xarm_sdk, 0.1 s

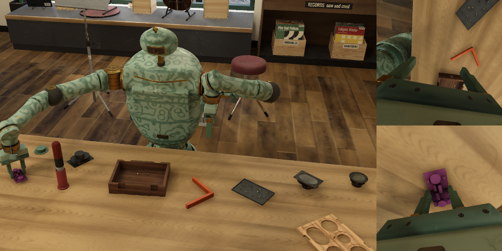R 640 -521 26, 0 0 -100, 72 -69 0, 41. L 447 271 222, 0 0 -100, 100 0 0, 110. Base. Camera 1930 417 1089, -85 -14 -50, -16 99 1
right.set_servo_cartesian([639.8, -520.8, 25.6, -180.0, 0.3, 46.4])
right.set_gripper_position(317)
left.set_servo_cartesian([447.4, 270.7, 221.8, -179.7, 0.0, 90.0])
left.set_gripper_position(850)
base.move(0.0, 0.0, 0.0)

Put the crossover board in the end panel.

right.set_servo_cartesian([622.9, -506.9, 45.7, -180.0, 0.3, 50.4])
right.set_gripper_position(241)
left.set_servo_cartesian([447.2, 270.7, 221.9, -179.8, 0.0, 90.0])
base.move(0.1, -0.1, 0.0)
